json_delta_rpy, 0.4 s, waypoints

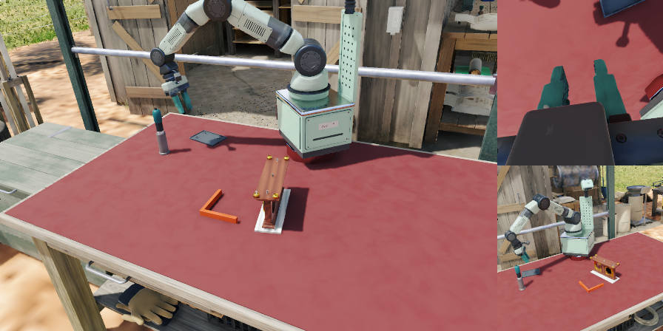R 451 -245 186, -22 24 -94, -91 -39 11, 30. Camera 602 1270 760, -22 -84 -50, -95 29 -7

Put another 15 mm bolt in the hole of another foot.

{"arm": {"position": {"x": -43.5, "y": -61.8, "z": -42.4}, "rotation": {"roll": -7.9, "pitch": -2.4, "yaw": -2.0}, "grip": 0.38}}
